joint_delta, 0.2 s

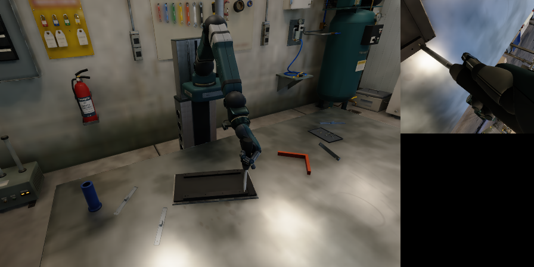R joints 14 48 90 -7 -91, 743 -206 171, 45 -73 -51, 63 67 -40, 0, tips 66 96 77, 21 38 78, 5 34 72. Torso joints 645. Base. Camera 1212 -543 600, -81 35 -47, 42 91 -5

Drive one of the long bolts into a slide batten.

R499501500501502500t498500502i500501493m500503491 B500500500
